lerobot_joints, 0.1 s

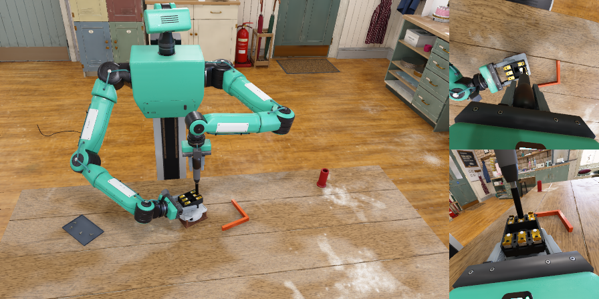R joints 43 20 -62 74 -58 71 -91, 522 56 83, -42 87 -26, 90 44 0, 66. L joints 81 32 -79 113 -95 99 -100, 504 89 257, 0 2 -100, 0 100 2, 34. Torso joints 664. Base. Camera 1636 -33 1166, -80 16 -58, 16 99 5
{"right_j1.pos": 42.7, "right_j2.pos": 20.1, "right_j3.pos": -61.7, "right_j4.pos": 73.7, "right_j5.pos": -58.1, "right_j6.pos": 70.8, "right_j7.pos": -90.9, "right_grip.pos": 60, "left_j1.pos": 81.0, "left_j2.pos": 31.5, "left_j3.pos": -79.0, "left_j4.pos": 112.7, "left_j5.pos": -94.8, "left_j6.pos": 99.5, "left_j7.pos": -100.0, "left_grip.pos": 31, "t1.pos": 664.3, "forward.pos": 0.0, "left.pos": 0.0, "turn_left.pos": 0.0}

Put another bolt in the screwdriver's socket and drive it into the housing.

{"right_j1.pos": 42.6, "right_j2.pos": 20.1, "right_j3.pos": -61.7, "right_j4.pos": 73.6, "right_j5.pos": -58.1, "right_j6.pos": 70.8, "right_j7.pos": -91.0, "right_grip.pos": 51, "left_j1.pos": 78.9, "left_j2.pos": 31.5, "left_j3.pos": -77.5, "left_j4.pos": 112.8, "left_j5.pos": -96.3, "left_j6.pos": 100.2, "left_j7.pos": -100.3, "left_grip.pos": 23, "t1.pos": 665.7, "forward.pos": 0.0, "left.pos": -0.1, "turn_left.pos": 0.0}
